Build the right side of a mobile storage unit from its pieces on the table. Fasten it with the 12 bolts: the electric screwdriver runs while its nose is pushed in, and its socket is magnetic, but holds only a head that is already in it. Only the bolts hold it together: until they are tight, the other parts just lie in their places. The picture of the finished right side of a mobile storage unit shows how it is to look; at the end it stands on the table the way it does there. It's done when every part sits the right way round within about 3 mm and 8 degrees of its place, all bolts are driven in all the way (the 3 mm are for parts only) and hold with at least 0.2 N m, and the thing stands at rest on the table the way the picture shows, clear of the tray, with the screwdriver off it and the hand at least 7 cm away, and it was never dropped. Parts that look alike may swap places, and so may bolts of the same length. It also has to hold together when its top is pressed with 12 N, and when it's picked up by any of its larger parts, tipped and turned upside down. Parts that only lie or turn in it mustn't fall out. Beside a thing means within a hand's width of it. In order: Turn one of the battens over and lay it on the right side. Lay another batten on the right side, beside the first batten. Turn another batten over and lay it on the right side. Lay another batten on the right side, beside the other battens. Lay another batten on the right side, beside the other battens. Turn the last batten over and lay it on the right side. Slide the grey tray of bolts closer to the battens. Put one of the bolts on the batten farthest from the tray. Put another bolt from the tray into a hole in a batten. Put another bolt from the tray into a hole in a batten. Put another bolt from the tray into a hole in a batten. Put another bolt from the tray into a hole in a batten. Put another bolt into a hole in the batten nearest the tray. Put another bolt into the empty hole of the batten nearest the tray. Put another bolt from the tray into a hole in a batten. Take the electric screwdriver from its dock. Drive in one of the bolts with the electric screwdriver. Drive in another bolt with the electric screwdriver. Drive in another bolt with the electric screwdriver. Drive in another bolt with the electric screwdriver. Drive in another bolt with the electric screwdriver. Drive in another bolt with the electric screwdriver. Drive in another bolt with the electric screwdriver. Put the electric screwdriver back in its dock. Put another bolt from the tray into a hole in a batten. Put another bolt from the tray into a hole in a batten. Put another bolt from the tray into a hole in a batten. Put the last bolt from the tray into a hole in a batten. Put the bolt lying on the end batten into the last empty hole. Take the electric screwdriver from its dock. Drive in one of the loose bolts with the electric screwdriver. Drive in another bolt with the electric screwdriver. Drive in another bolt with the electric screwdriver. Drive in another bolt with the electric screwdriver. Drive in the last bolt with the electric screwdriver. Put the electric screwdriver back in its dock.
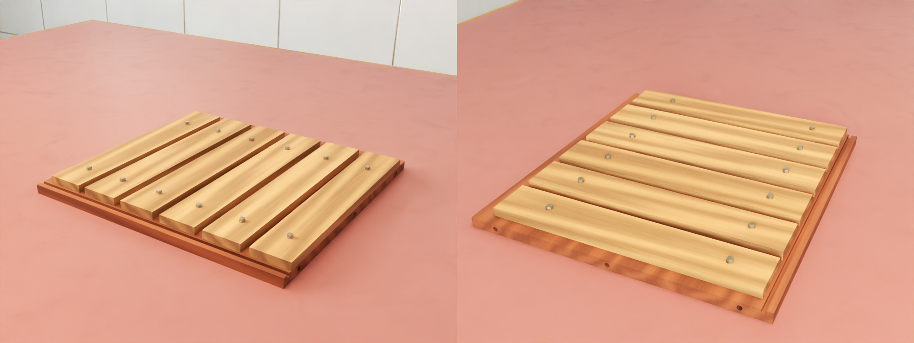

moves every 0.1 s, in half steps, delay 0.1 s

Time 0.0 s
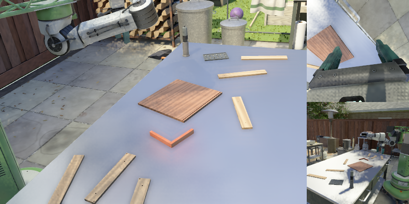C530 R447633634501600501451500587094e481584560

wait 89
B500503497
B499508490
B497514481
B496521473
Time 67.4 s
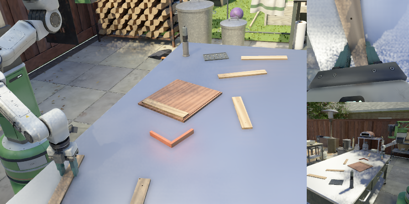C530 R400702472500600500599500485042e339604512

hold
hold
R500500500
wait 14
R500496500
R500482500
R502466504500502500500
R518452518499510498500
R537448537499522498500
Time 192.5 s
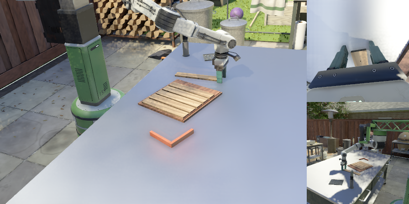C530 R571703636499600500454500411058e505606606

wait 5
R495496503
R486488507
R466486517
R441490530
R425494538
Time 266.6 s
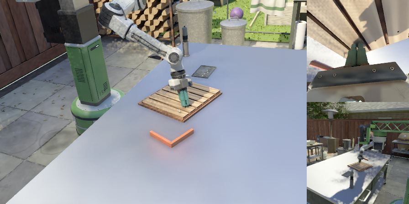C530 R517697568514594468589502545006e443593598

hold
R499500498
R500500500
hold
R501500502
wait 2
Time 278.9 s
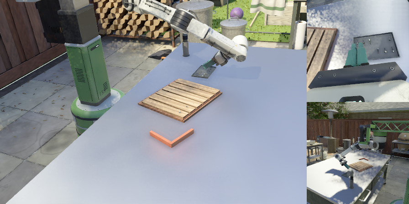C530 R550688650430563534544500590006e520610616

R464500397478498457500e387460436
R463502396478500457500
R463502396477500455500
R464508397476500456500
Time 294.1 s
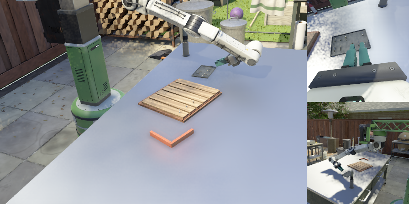C530 R570692666426546548554500584013e539628644

R467518519
R461522524
R464524523500502500500
R475522517e480518483
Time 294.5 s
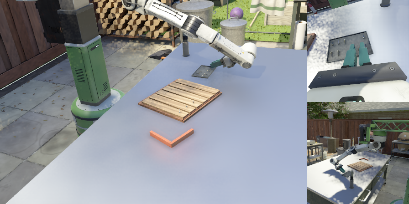C530 R563696670426546548554500584013e536627638

R487520509
R493514504
R497508499
hold
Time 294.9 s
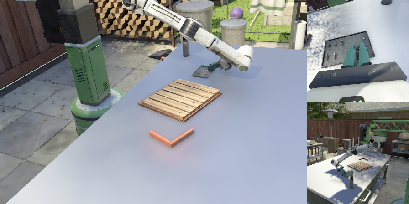C530 R560700672426546549555500584013e533630636

hold
R500502500500500500494
hold
hold
hold
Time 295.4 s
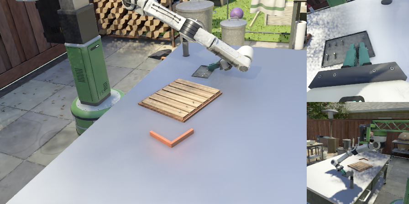C530 R561700672426546549555500584013e533630636

hold
hold
R498502501499500498497
hold
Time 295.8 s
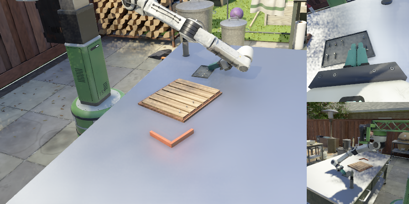C530 R561700672426546549555500584007e533630636

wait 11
R500496500
R500482500
R498464492498500496500
R490448471492500488500
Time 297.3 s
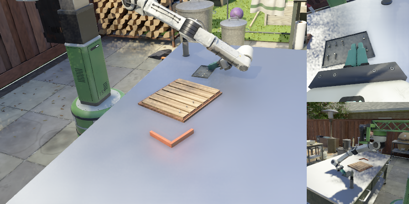C530 R560698672426547549555500584006e533629635

R482444446486500478500
R475458423480500470500
R469476408475500463500
R467490400473500460500
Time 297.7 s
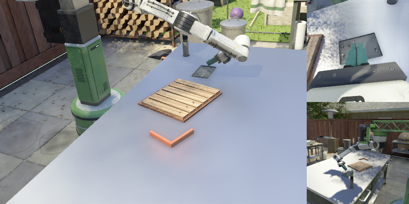C530 R557689662434561543555500584006e524614620

R466498398475498459500e404444430
R468504397473498460500
R469504395472500458500
R468504393472500458500
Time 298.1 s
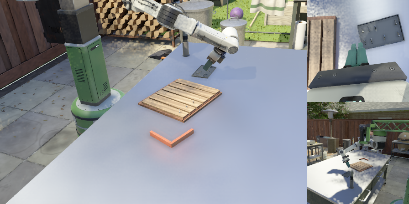C530 R550688641455585529554500584006e505601605

R466502394472500458500
R466500394472500458500
R466500394472500458500
R469502395473500460500
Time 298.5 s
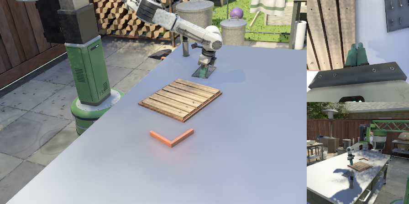C530 R543689618484598510554501584006e483591598

R472502400474500462500
R474502408477500463500
R476502418478500466500
R479504432482500473500
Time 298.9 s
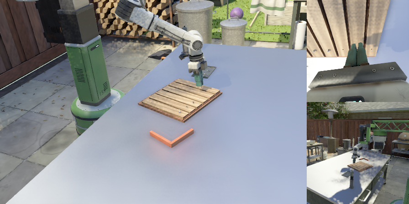C530 R537689597512599491555501584006e461587596

R485508449486500480500
R490512467491500487500
R495516480494500492500
R496520493
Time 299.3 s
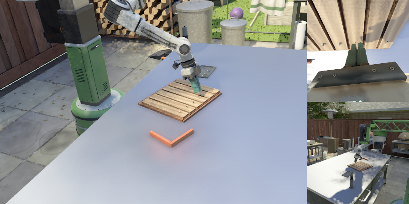C530 R534691586527594481555501584006e450588597

R499518498
hold
hold
hold
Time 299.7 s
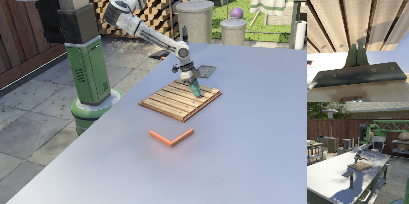C530 R533694585528594480555502584006e450591597

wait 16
R498502501
R498506501
R500508500
R500508500
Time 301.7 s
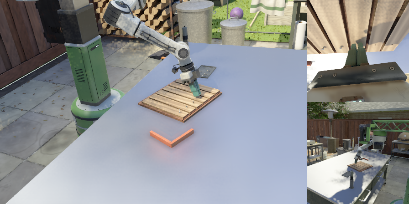C530 R533695585528594480555502584006e450591597

R500506500
R500504500
R501504502
R499504503
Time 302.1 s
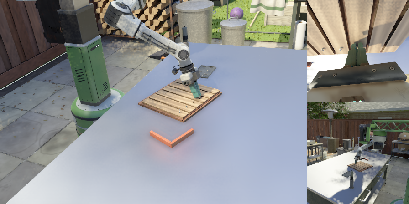C530 R533696585528594480555502584006e450592597

hold
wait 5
R501502502
R501498502
hold
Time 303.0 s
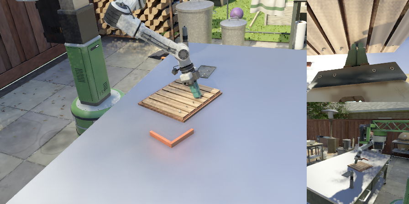C530 R533696585529594479555502584006e450592597

R499498503
hold
R500502500
hold
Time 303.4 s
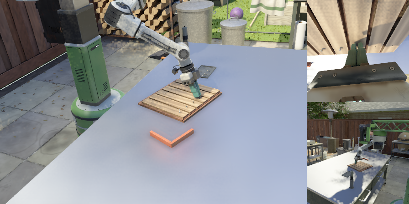C530 R533696585528594480555502584006e450592597

R501502502
hold
R498500501
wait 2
R500500500
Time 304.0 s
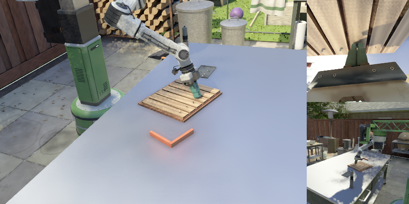C530 R533697585528594480555502584006e450592597

R502500499
hold
R500500500
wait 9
R498500501
R498502501500500500507
R500502500
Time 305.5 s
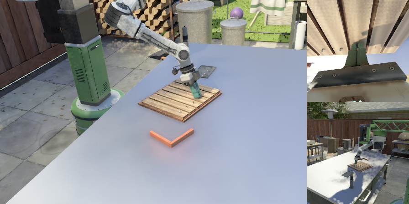C530 R533697585528594480555502584006e450593597

hold
hold
hold
hold
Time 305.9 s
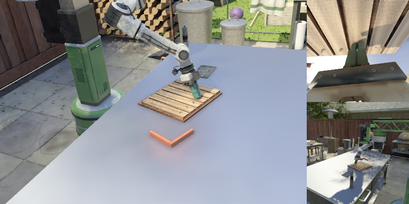C530 R533697585528594480555502584012e451593597

R500498500
R500486500
R500472504
R504468521506498508500
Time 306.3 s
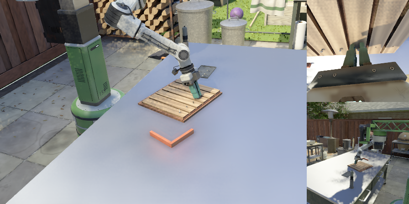C530 R533696585528594480555502584013e450592597

R510470542514496520500
R520478571522494534500
R525486593527494545500
R528492604531492552500
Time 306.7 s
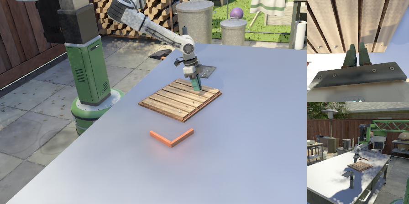C530 R535690594516598489552501585013e458587596

R527494610532492553500
R527494610532492553500
R527494607530492554500
R527494607528492555500
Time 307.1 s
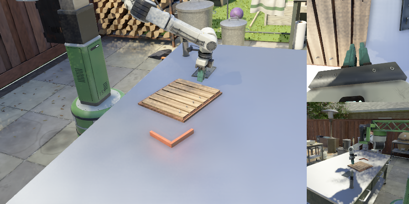C530 R541689616479597511547501588013e483590598

R529494606527492554500
R529494606527492554500
R528496604525492554500
R526502596522492552500
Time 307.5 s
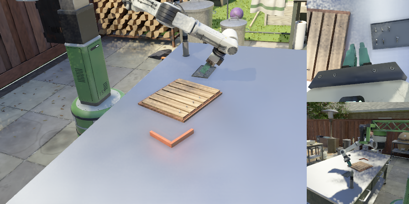C530 R547687638443578527542500591013e510602608

R525510584520494544500
R518522563514496533500
R512532541509496522500
R505530520504498512500
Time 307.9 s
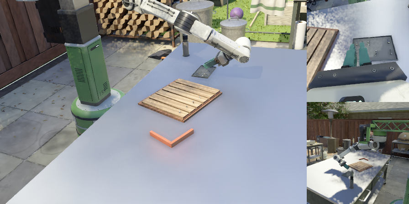C530 R553690656420549533538500593013e530621628

R501524506
R499512498
R500506500
hold
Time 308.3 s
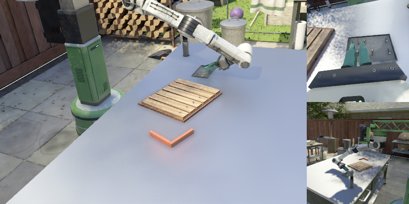C530 R553695658418546533537500593013e531624631

hold
hold
hold
hold
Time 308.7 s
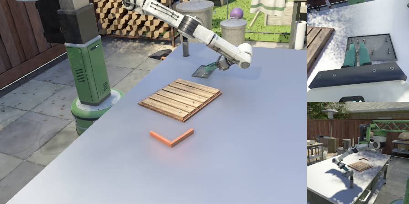C530 R553695658418547533537500593013e531625631

hold
hold
hold
hold
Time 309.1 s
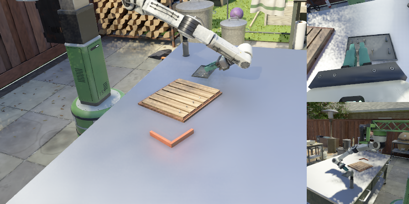C530 R553695658418547533537500593013e531625631

hold
hold
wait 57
R490502503
R478504509
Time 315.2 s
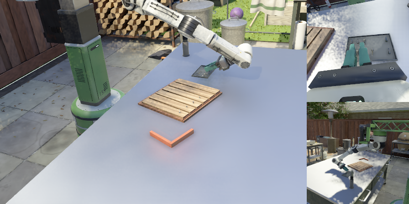C530 R553695658418547533537500593013e531625631

R466506513500502500500
R459508516
R461512515
R468514512
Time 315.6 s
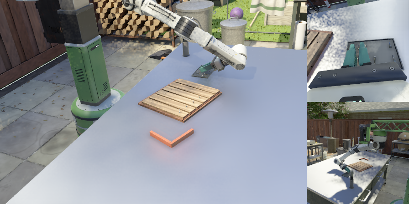C530 R546697661418547534538500593013e527624626

R483516506
R492514502
R500508500500502500500
R500502500
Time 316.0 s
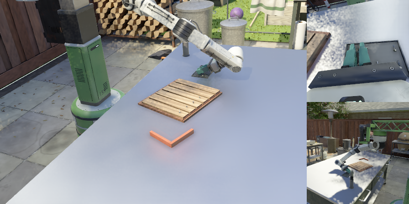C530 R543700662418547534538500592013e525626624

hold
R500500500500500500494
hold
hold
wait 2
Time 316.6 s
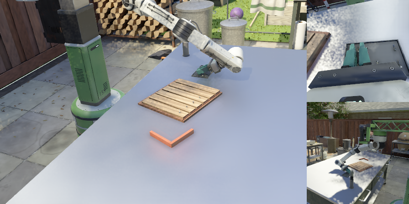C530 R543700662418546534539500592010e524626625

R498500501500500500497
Re504494503
hold
hold
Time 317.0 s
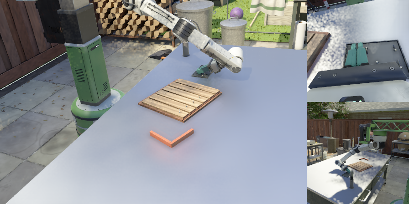C530 R543700662418546534539500592006e525626625

hold
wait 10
R499494498
R499480498
R499462489497500495500
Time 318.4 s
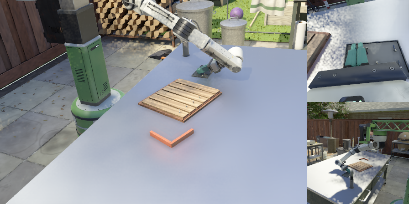C530 R543699662418546534539500592006e525625625

R499446467493500481500
R497446441487500466500
R496462417481500454500
R497482405478500444500
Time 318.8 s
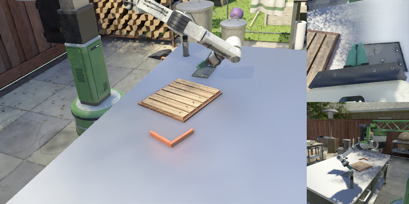C530 R542689653428562530538500592006e519614615

R496494399477500442500
R498500398477502442500
R499504397477502442500e392438459
R499504397476500440500
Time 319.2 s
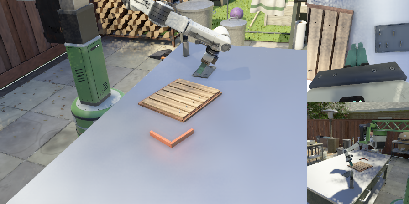C530 R542688632460590518539499592006e498598602

R500502394475500441500
R499504397476500443500
R502502402479500446500
R500504412482500451500
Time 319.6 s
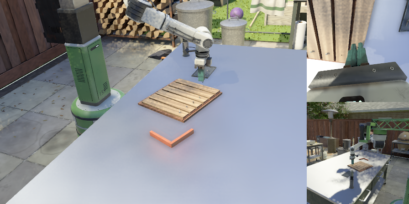C530 R541689610501600501538499592006e475589596

R500504426484500459500
R500506442486500467500
R500514460490500476500
R499518476495500485500
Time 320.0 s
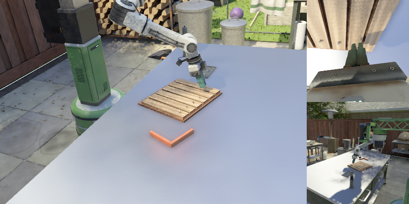C530 R541690596528595490537499593006e456590596

R502520490
R501518497
hold
hold
